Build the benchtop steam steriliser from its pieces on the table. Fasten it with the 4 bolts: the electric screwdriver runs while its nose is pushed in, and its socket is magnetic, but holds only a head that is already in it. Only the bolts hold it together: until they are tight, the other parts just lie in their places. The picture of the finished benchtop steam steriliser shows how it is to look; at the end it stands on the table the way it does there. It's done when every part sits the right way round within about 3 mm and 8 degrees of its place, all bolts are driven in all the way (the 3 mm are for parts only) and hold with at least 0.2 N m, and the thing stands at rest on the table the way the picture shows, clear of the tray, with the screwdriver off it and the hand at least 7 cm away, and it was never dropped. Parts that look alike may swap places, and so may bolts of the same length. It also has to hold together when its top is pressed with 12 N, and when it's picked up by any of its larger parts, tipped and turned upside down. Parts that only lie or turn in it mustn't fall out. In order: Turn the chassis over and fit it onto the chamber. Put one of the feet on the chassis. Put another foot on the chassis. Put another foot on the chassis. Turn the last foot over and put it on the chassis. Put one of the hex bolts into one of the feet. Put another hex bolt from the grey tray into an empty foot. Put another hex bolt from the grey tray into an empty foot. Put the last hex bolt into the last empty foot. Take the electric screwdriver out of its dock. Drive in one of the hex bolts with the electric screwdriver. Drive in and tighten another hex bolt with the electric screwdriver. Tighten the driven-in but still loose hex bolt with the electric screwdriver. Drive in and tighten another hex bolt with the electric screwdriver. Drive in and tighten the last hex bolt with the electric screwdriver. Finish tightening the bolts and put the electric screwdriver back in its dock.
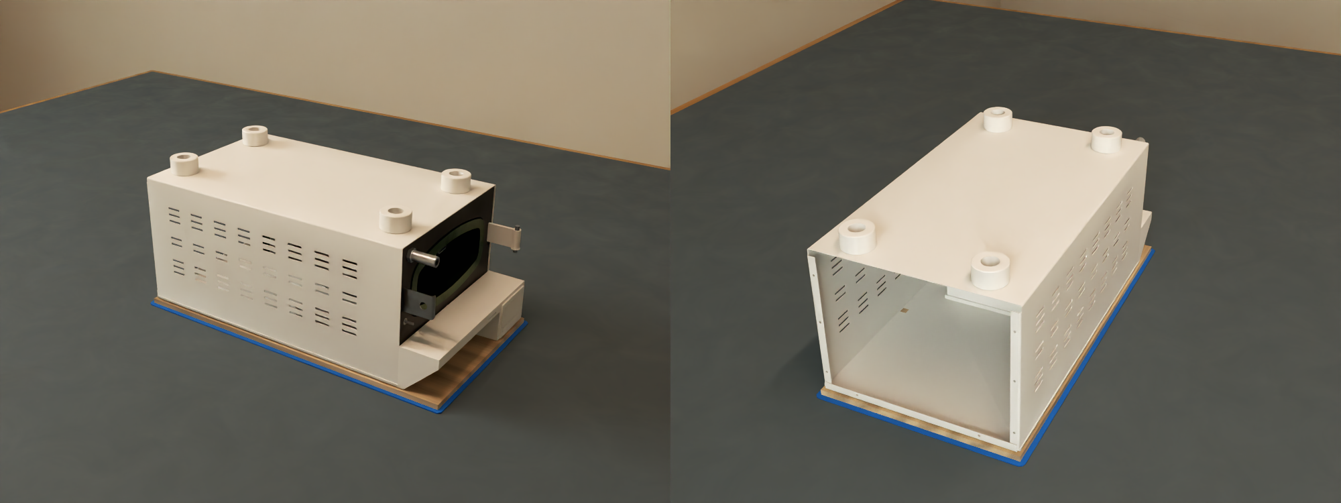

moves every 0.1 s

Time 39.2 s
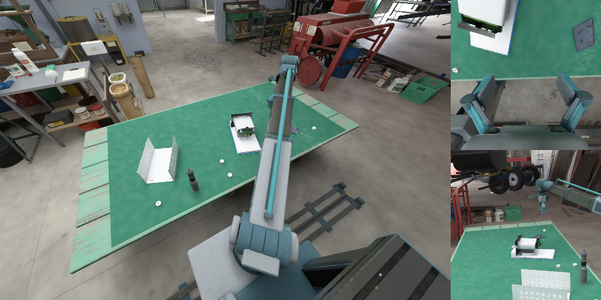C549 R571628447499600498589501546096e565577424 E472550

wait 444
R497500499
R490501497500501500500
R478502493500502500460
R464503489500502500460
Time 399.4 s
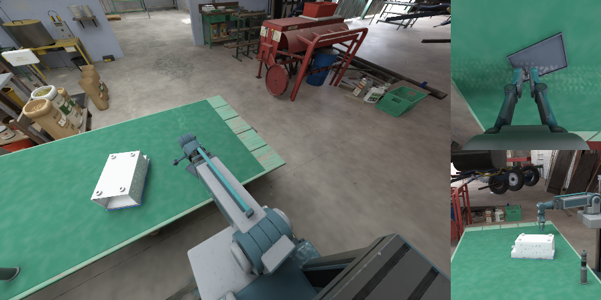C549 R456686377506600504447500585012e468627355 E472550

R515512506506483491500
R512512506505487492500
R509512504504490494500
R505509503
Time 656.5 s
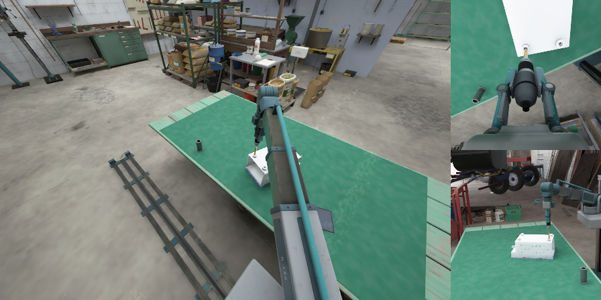C547 R545633399498600500532500405030e545583375 E544546

hold
hold
hold
hold
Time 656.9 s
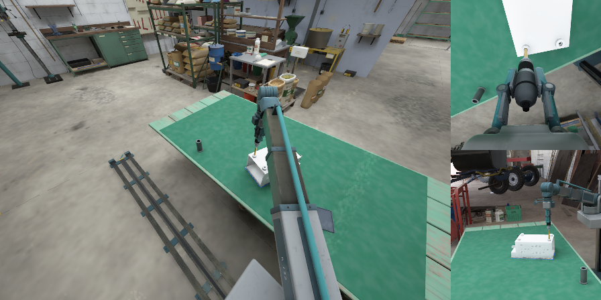C547 R545633398498600500532500405030e545583375 E544546

hold
hold
hold
hold
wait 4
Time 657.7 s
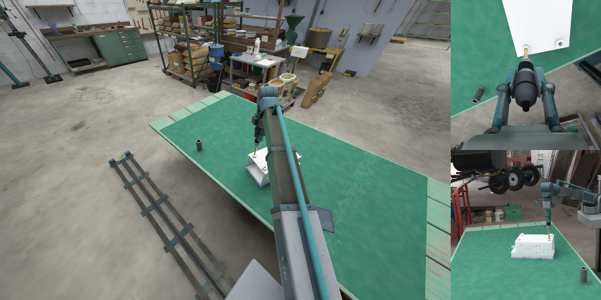C547 R545633398498600500532500405030e545583375 E544546

hold
hold
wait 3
R500500500
hold
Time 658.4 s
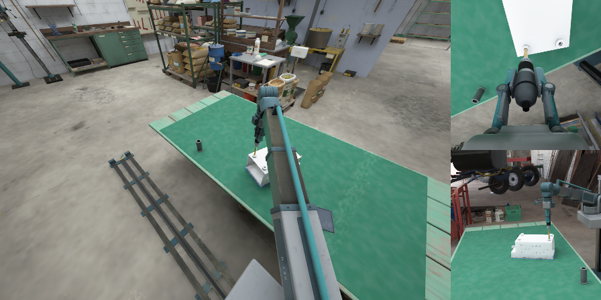C547 R545633398498600500532500405030e545583375 E544546

hold
R500500500
hold
hold
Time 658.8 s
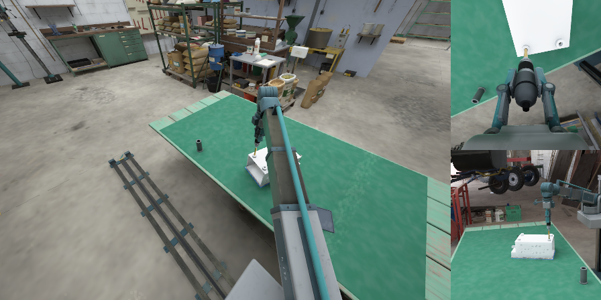C547 R545634398498600500532500405030e545583375 E544546

hold
hold
hold
hold
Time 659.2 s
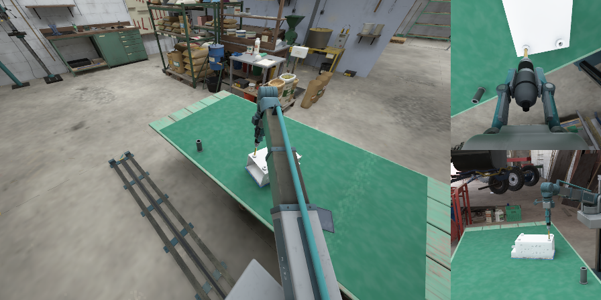C547 R545634398498600500532500405030e545583375 E544546

hold
hold
hold
hold
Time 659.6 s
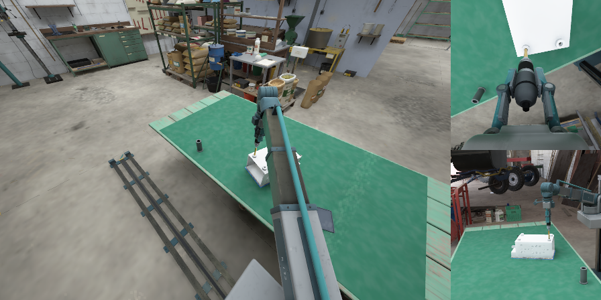C547 R545634398498600500532500405030e545583375 E544546

hold
hold
hold
hold
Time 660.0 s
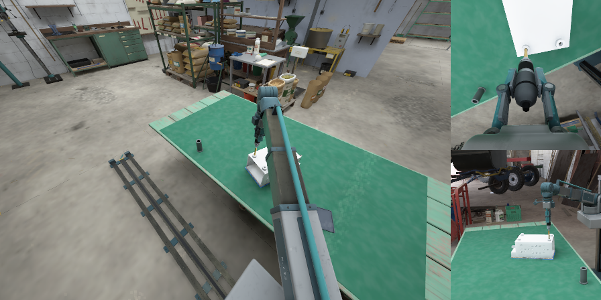C547 R545634398498600500532500405030e545583375 E544546

hold
hold
hold
hold
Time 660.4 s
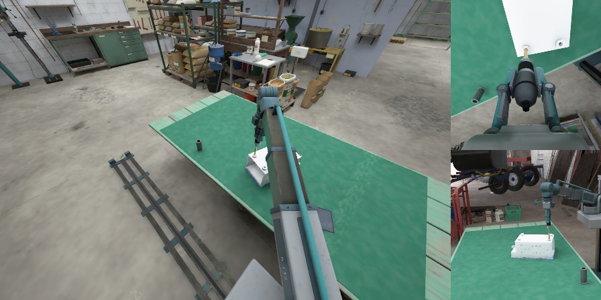C547 R545634398498600500532500405030e545583375 E544546

hold
R500499500
R500498500
hold
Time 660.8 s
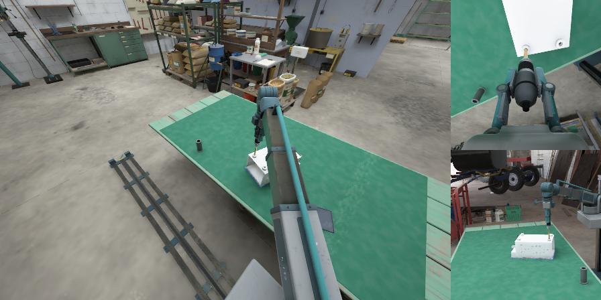C547 R545633398498600500532500405030e545583375 E544546

R499498500
R498498500
hold
R498499499
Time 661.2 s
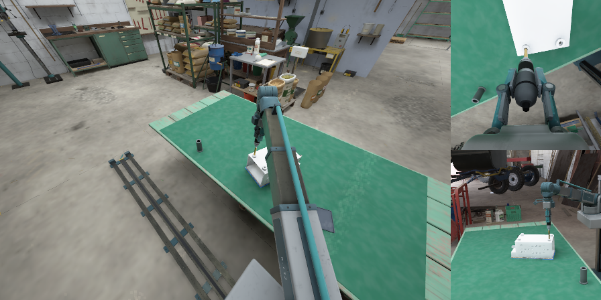C547 R545633398499600500532500405030e545582375 E544546

hold
hold
R500499500
hold
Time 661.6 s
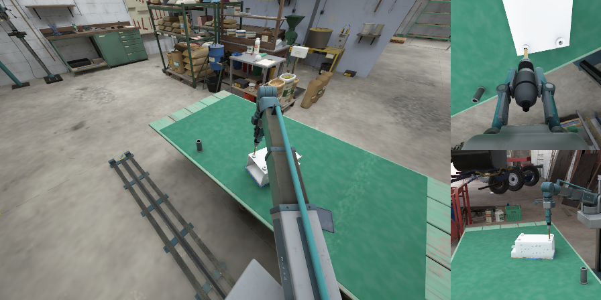C547 R544633398499600500532500405030e545582375 E544546

hold
hold
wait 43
R501500500500500501500
hold
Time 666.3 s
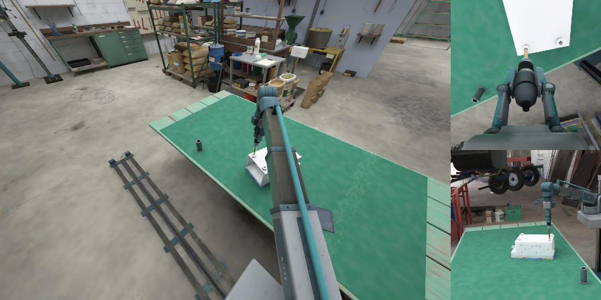C547 R545633398498600500532500405030e545582375 E544546

hold
hold
hold
hold
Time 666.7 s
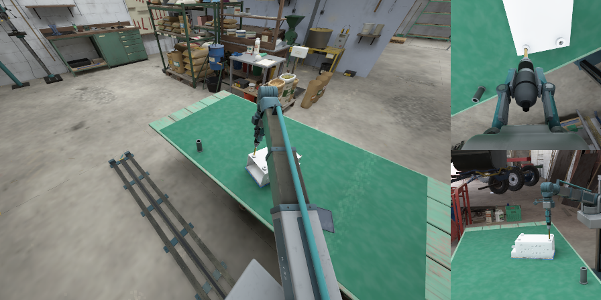C547 R545633398498600500532501405030e545583375 E544546

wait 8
R500500500
R500502500
R500503500
hold
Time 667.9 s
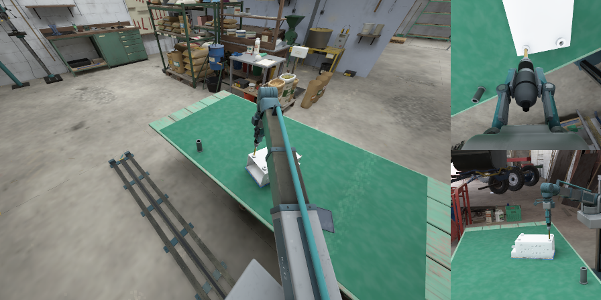C547 R545634398498600500532500405030e545583375 E544546

hold
hold
hold
hold
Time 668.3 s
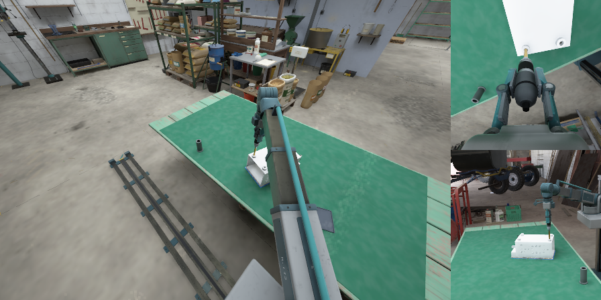C547 R545634398498600500532501405030e545583375 E544546

hold
hold
hold
hold
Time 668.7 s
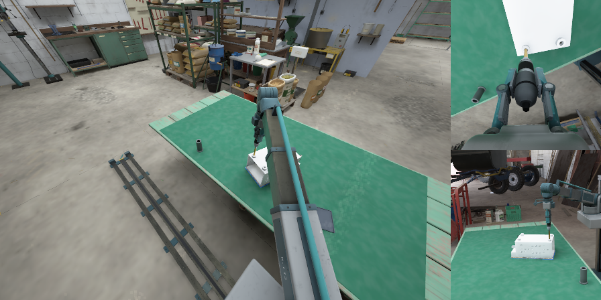C547 R545634398498600500532501405030e545583375 E544546

hold
hold
hold
hold
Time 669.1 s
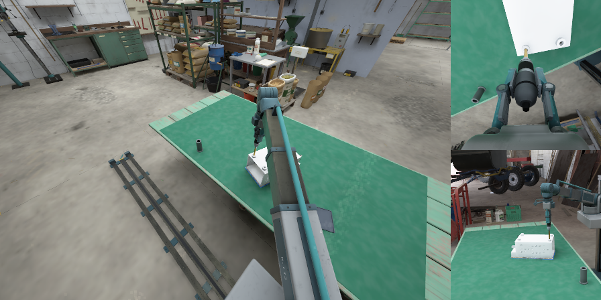C547 R545634398498600500532501405030e545583375 E544546

hold
hold
hold
hold
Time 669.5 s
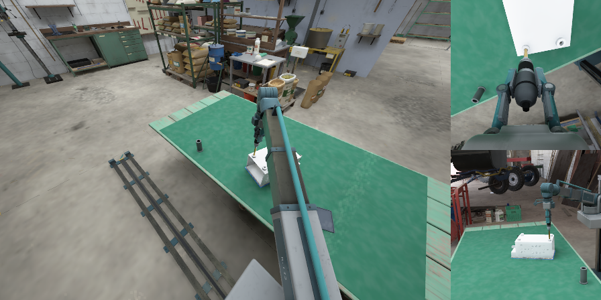C547 R545634398498600500532501405030e545583375 E544546

hold
hold
hold
hold
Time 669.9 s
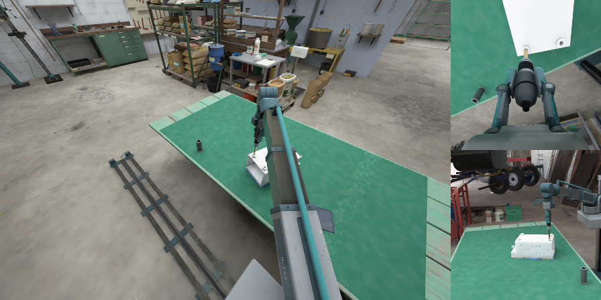C547 R545634398498600500532501405030e545583375 E544546

hold
hold
hold
hold
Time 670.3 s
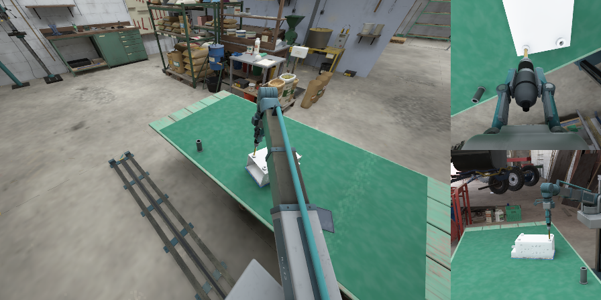C547 R545634398498600500532501405030e545583375 E544546

hold
hold
hold
hold
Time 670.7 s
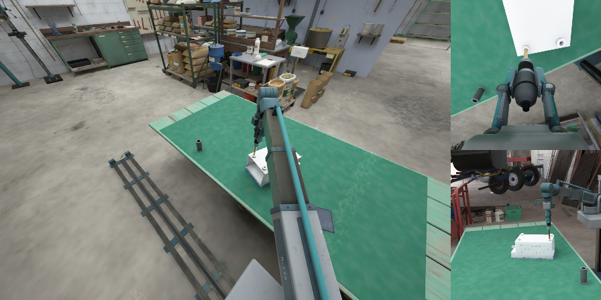C547 R545634398498600500532501405030e545583375 E544546

hold
hold
hold
hold
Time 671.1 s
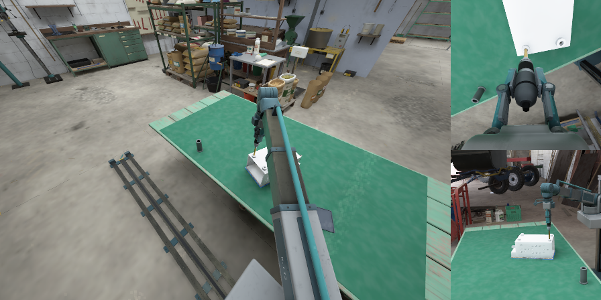C547 R545634398498600500532501405030e545583375 E544546

R500500500
R500502500
R500504500
R500506500
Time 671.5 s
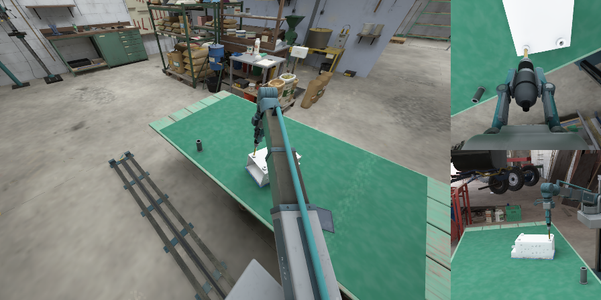C547 R545635399498600500532501405030e545584375 E544546

R500505500
hold
hold
hold
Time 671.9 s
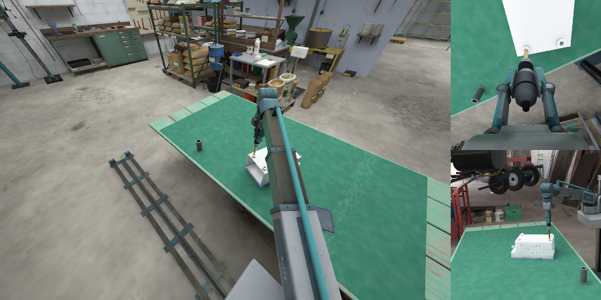C547 R545635399498600500532501405030e545584375 E544546

R500504500
hold
hold
hold
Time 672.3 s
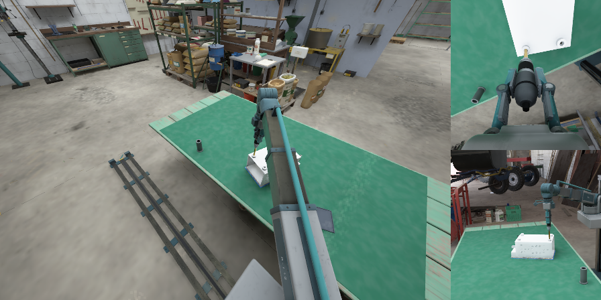C547 R545635399498600500532501405030e545584375 E544546

R500504500
hold
R500504500
hold
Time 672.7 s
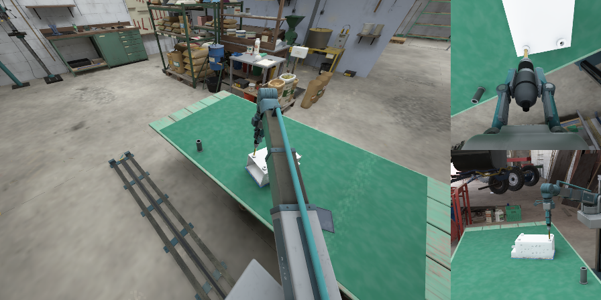C547 R545635399498600500532501405030e545584375 E544546

R500504500
hold
R500505500
hold
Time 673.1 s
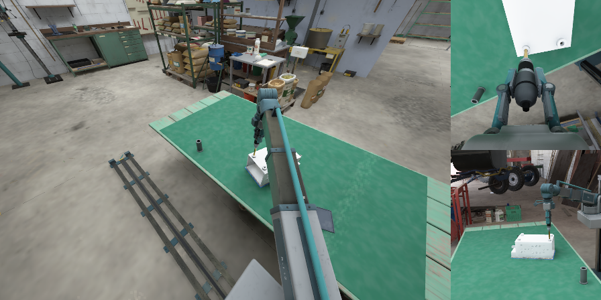C547 R545635399498600500532501405030e545585375 E544546

hold
hold
hold
hold
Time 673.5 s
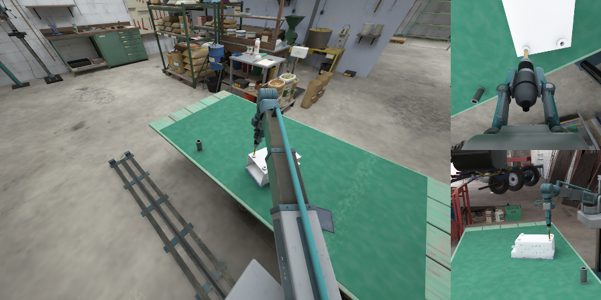C547 R545636399498600500532501405030e545585375 E544546

R500504500
R500505500
hold
hold
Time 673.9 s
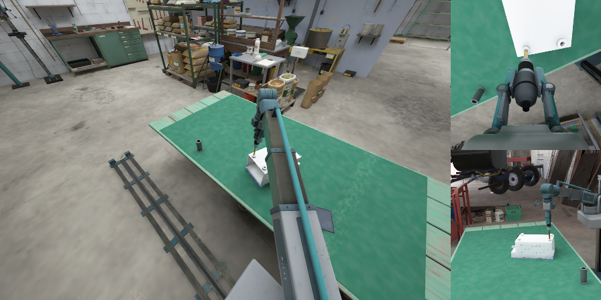C547 R545636399498600500532501405030e545585375 E544546

hold
hold
hold
hold
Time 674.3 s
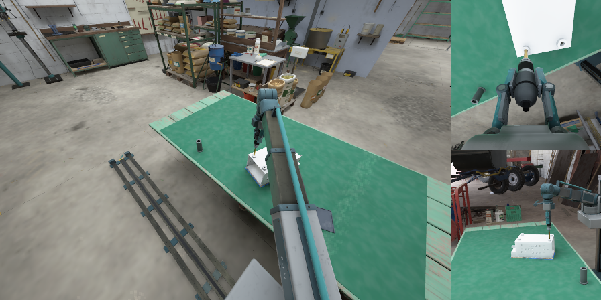C547 R545636399498600500532501405030e545585375 E544546

R500505500
hold
hold
hold
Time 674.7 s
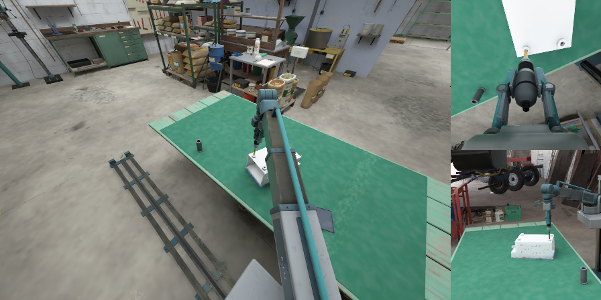C547 R545636399498600500532501405030e545585375 E544546

hold
hold
hold
hold
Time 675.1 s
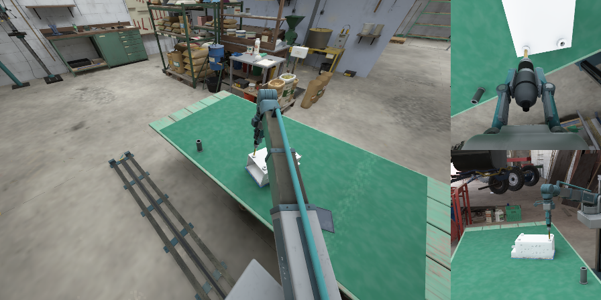C547 R545636399498600500532501405030e545585375 E544546

hold
hold
R500505500
hold
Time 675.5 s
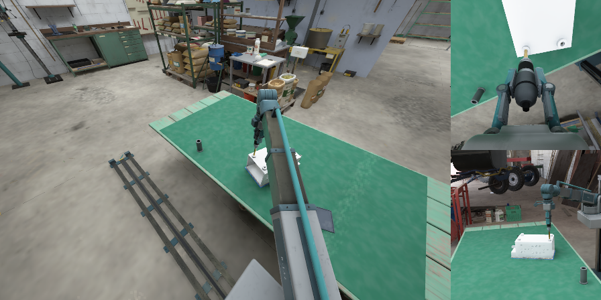C547 R545636399498600500532501405030e545585375 E544546

hold
hold
hold
hold
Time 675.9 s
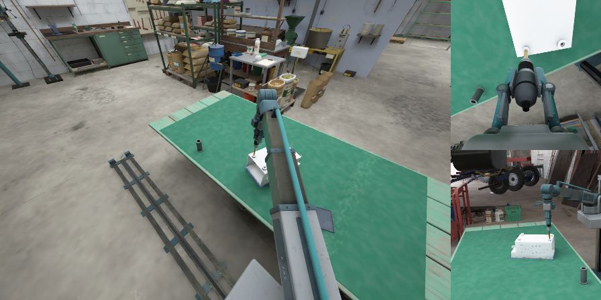C547 R545636399498600500532501405030e545586375 E544546

hold
hold
hold
hold
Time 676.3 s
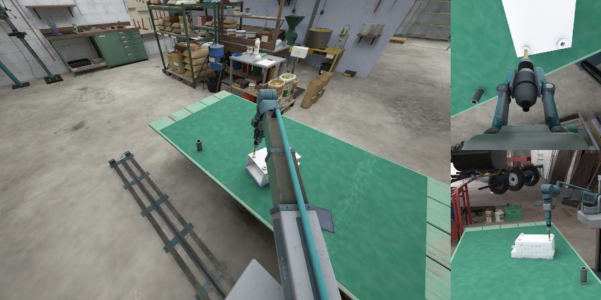C547 R545636399498600500532501405030e545586375 E544546

hold
R500503501
R500502501
R500501501
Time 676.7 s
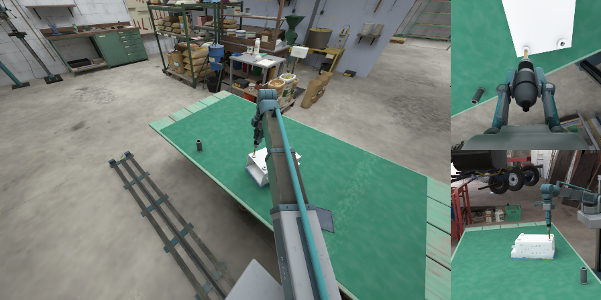C547 R545636399498600500532501405030e545585375 E544546

hold
hold
hold
hold
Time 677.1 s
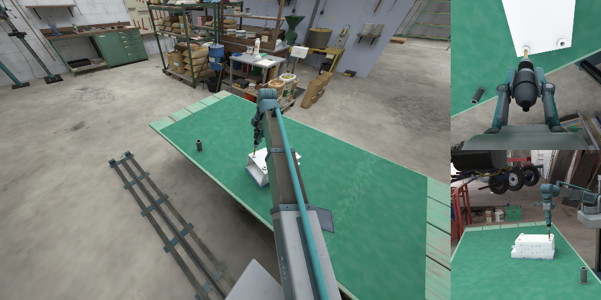C547 R545636399498600500532500405030e545585375 E544546

hold
hold
hold
hold
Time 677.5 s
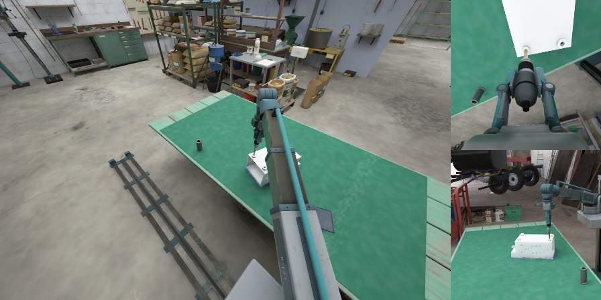C547 R545636399498600500532500405030e545585375 E544546

hold
hold
hold
hold
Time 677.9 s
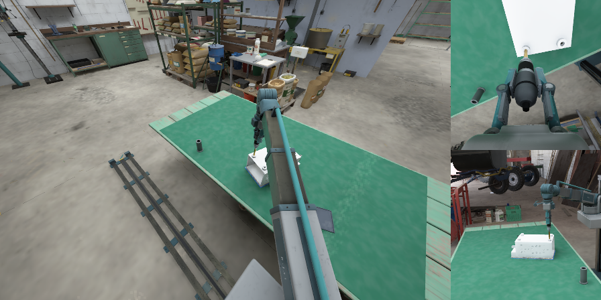C547 R545636399498600500532500405030e545585375 E544546

hold
hold
hold
hold
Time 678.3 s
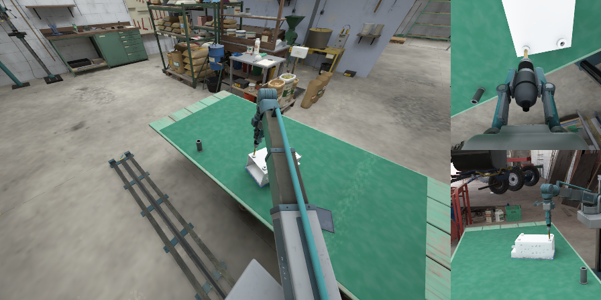C547 R545636399498600500532500405030e545585375 E544546

hold
hold
hold
hold
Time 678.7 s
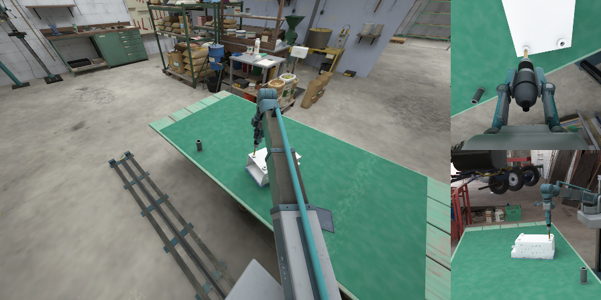C547 R545636399498600500532500405030e545585375 E544546

hold
hold
hold
hold
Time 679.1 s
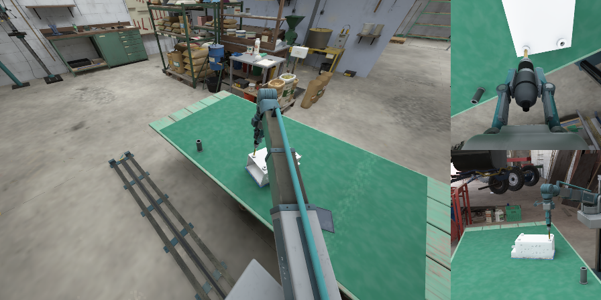C547 R545636399498600500532500405030e545585375 E544546

hold
hold
hold
hold
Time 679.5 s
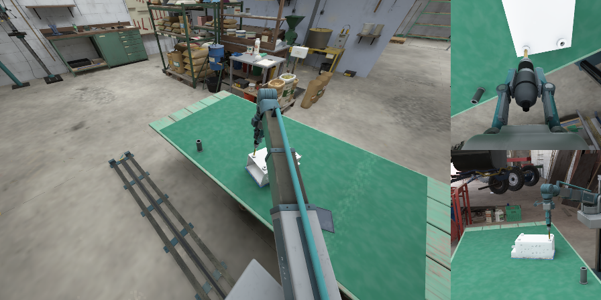C547 R545636399498600500532500405030e545585375 E544546

hold
hold
hold
hold
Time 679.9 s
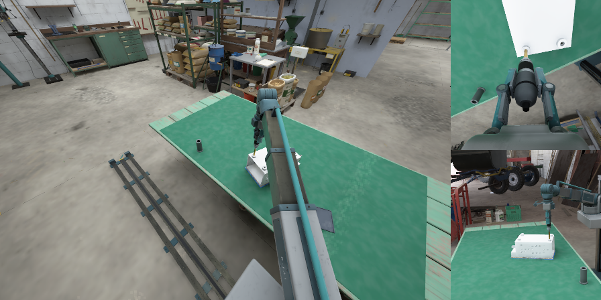C547 R545636399498600500532500405030e545585375 E544546

hold
hold
hold
hold
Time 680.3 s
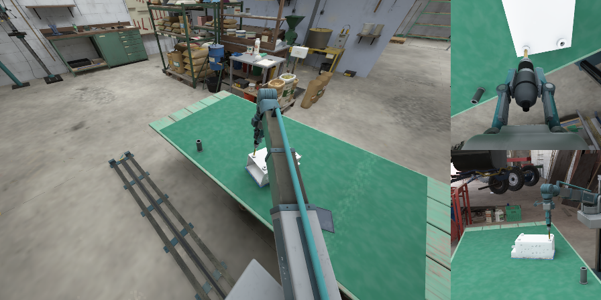C547 R545636399498600500532500405030e545585375 E544546

hold
hold
hold
hold
